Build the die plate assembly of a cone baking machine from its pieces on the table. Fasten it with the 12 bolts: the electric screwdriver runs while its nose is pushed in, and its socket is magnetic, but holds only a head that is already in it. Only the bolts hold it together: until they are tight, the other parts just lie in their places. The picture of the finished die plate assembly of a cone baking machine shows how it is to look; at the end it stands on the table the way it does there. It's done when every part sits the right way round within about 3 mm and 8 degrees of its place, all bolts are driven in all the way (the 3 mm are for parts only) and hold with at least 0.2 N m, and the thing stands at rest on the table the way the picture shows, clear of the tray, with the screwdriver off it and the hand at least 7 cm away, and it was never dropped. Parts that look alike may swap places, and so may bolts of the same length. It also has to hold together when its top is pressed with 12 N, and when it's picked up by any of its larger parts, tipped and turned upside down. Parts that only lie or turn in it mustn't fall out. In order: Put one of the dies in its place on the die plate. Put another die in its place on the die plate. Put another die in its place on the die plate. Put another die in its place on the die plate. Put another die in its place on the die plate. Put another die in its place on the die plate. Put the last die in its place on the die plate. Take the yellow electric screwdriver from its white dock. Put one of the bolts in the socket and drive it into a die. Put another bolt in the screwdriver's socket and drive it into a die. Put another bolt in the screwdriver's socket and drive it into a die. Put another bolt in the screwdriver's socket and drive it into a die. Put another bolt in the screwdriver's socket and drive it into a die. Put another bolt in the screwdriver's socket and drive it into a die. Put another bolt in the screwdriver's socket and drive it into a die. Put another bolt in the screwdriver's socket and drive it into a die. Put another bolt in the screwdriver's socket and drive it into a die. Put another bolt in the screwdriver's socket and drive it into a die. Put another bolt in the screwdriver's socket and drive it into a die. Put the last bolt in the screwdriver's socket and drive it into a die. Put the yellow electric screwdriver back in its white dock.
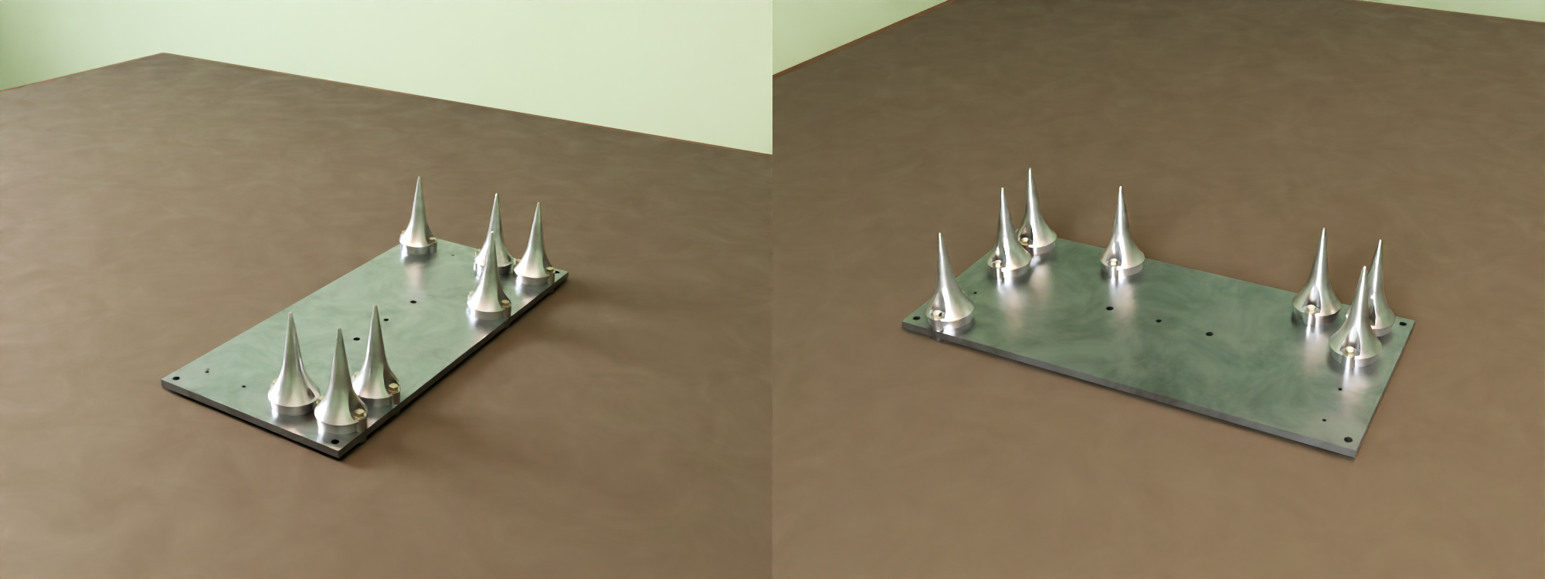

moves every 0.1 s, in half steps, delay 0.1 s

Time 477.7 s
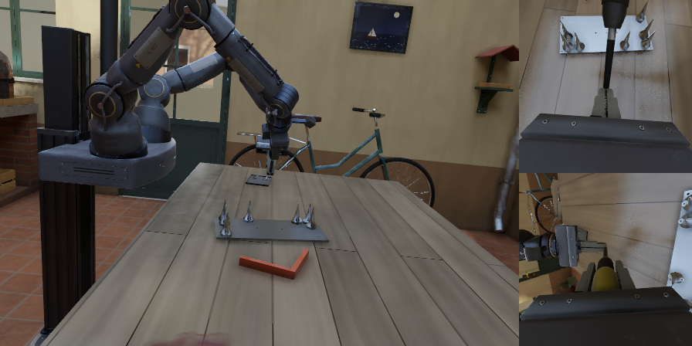C513 R519553545500571570515569429034e460461490 L519576567498580440400499502002e476479644

R497494493500500500500
hold
R498496498
R498498500 L498498500500500500500
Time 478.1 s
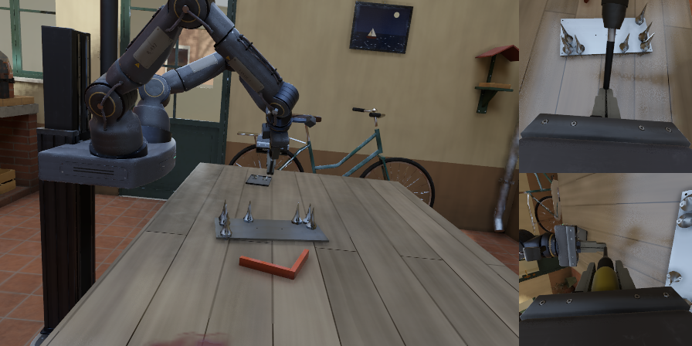C513 R519552544500571570515569430035e459461489 L519575566498579439400499502001e476479644

hold
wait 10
L498498500500500500514
L498498500500500500508
hold
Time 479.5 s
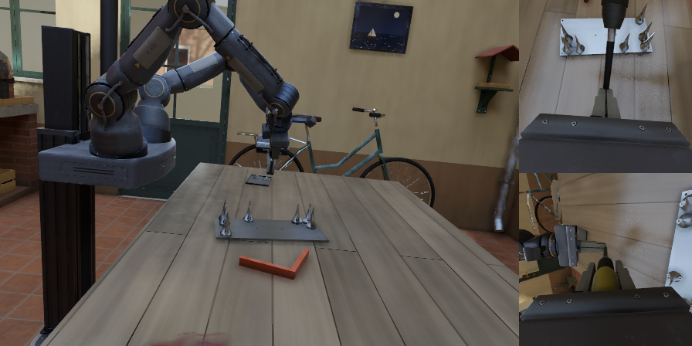C513 R519552544500571570515569430035e459461489 L519575566498579439400499502001e476479644

hold
hold
hold
hold
R502488488 L498488510
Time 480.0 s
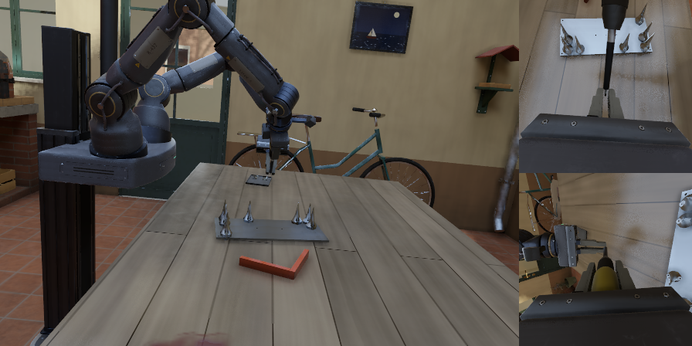C513 R519553544500571570515569429035e459461490 L519575566498579439400499502008e476479644

R507472471496500499500 L496472524500500498500
R520462453488500500500 L496464550503508494500e472480532
R538460443478500500500 L499466581508518487500
R554466444465500500500 L501484604513530480500
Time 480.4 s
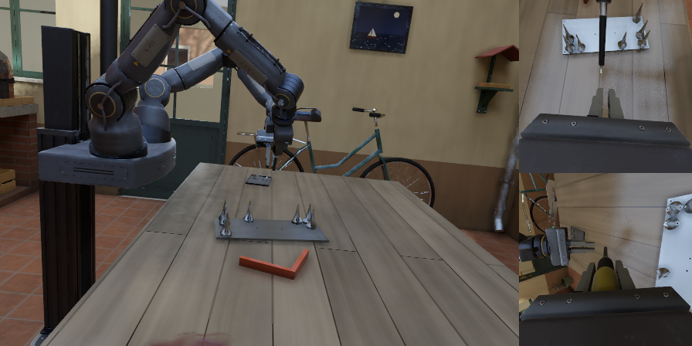C513 R524546536500577564514563424035e458459491 L519569576498581441400504508008e470475650

R561472449457500501500 L500500613518538475500
R564476454453500500500 L499508619521546471500
R566480454449500500500 L498510621523554469500e471498540
R564484454449500500500 L499510619525560470500
